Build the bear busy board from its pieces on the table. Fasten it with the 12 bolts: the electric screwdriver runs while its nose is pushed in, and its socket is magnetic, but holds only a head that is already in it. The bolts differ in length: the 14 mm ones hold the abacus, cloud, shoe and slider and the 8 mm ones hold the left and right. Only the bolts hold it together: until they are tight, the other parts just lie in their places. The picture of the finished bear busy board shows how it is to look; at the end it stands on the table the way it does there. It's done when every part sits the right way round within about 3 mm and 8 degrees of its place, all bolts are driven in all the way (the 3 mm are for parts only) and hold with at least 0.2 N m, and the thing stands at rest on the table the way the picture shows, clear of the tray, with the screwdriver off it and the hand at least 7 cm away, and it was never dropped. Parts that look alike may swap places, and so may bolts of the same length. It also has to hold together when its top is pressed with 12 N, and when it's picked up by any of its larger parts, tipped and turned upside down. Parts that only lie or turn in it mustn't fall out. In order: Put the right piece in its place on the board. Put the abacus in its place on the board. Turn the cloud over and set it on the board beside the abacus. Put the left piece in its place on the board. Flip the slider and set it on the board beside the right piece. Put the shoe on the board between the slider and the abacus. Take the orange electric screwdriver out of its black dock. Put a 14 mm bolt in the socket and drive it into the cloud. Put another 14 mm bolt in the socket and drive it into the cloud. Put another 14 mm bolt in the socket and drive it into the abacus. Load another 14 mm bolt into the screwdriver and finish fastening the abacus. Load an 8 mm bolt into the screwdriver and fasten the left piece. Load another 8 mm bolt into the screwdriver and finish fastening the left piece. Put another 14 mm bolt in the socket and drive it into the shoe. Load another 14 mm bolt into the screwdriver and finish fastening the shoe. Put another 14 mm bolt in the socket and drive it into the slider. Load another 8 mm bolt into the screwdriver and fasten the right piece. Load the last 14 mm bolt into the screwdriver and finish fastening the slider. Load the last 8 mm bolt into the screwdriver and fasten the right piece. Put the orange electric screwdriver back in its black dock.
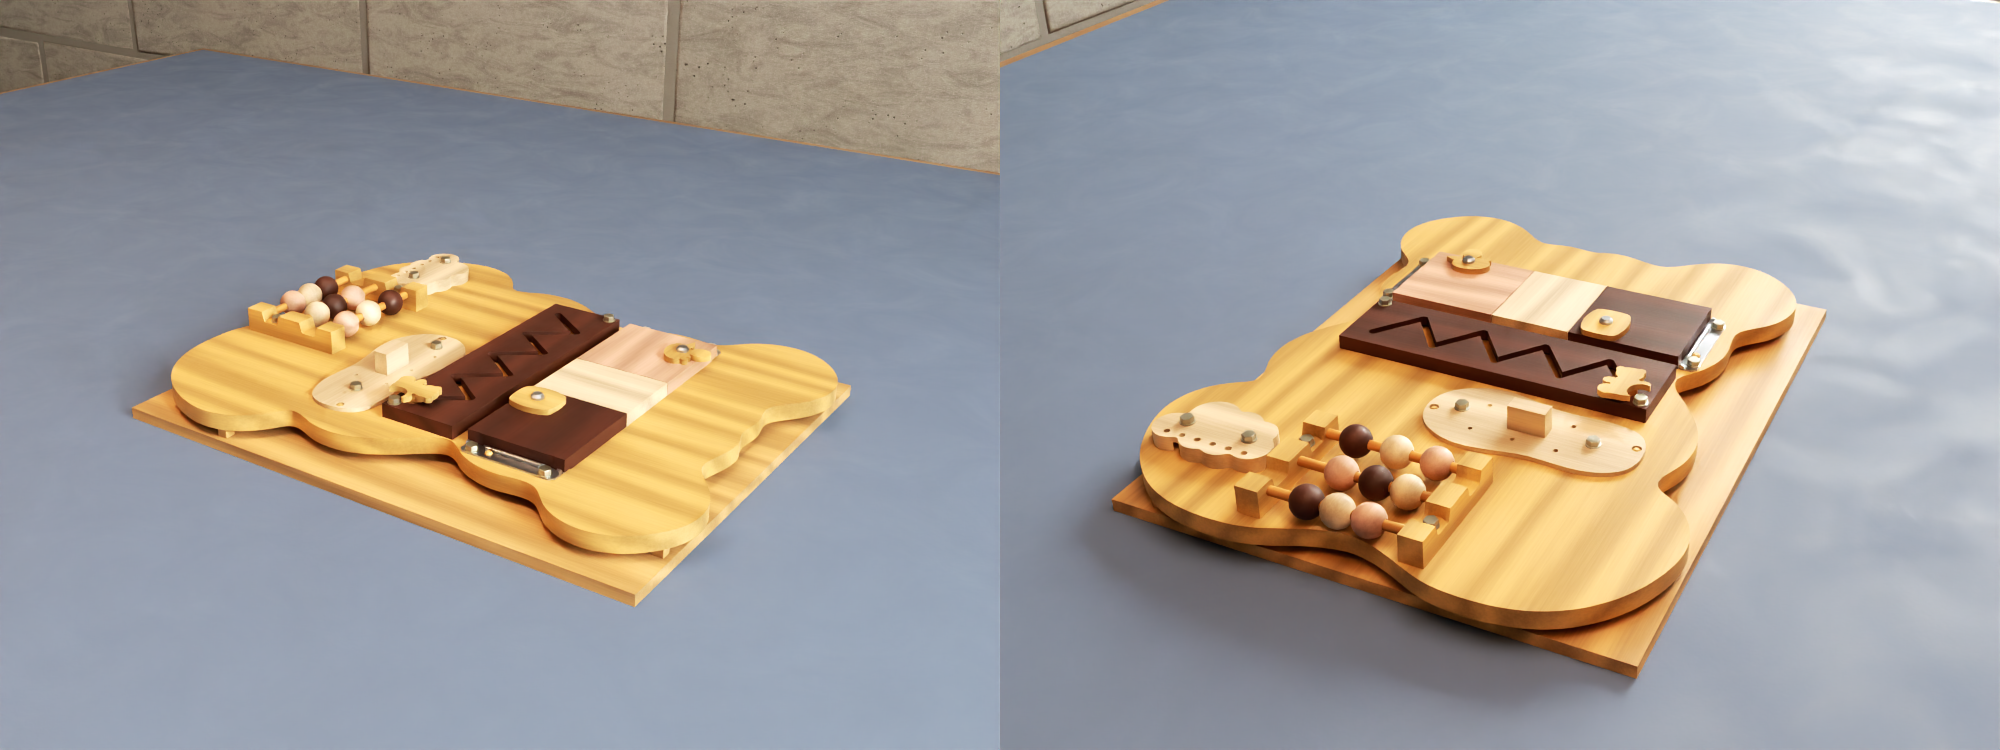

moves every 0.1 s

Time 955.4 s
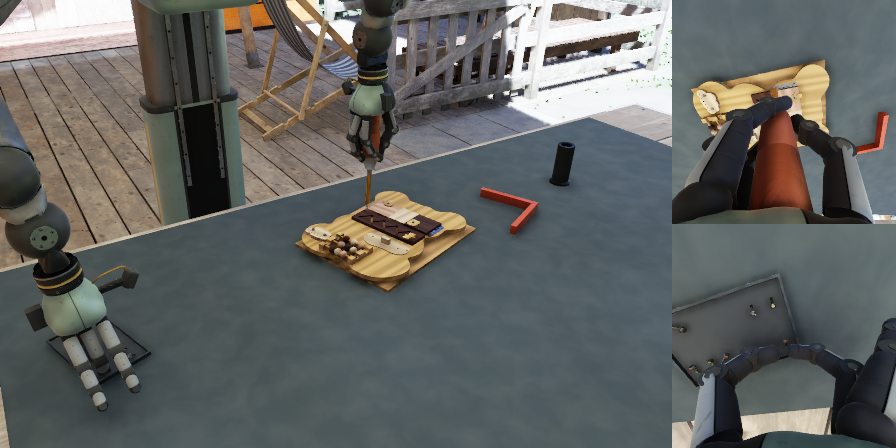C530 R412657422516599497557489419007t500487629i523603629m500512631r477601630e361548476 L521623544502600498586499551027t500515644i523500646m500470647r477499646e569520591

L509501514490500508500
L509501513491500509500
L509500510492500508500
L505499506494500505500
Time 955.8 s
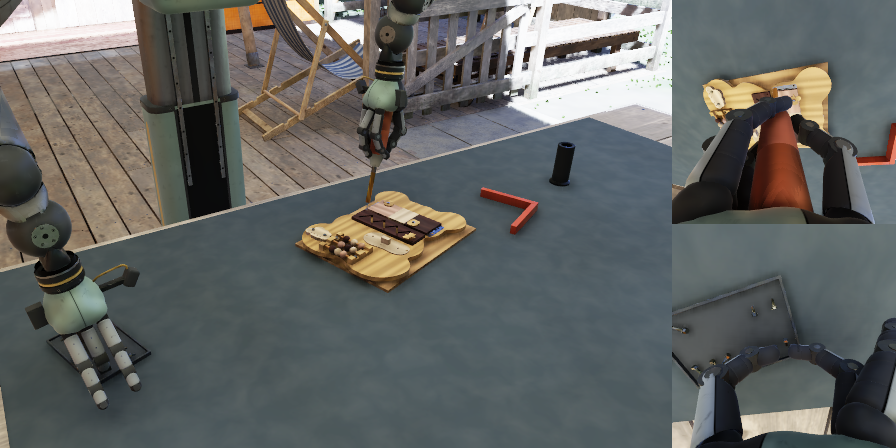C530 R412656423515599497557489419007t500487629i523603629m500512631r477601630e361548476 L525624548490598485585517550027t500515644i523500646m500470647r477499646e571520614

hold
hold
hold
hold
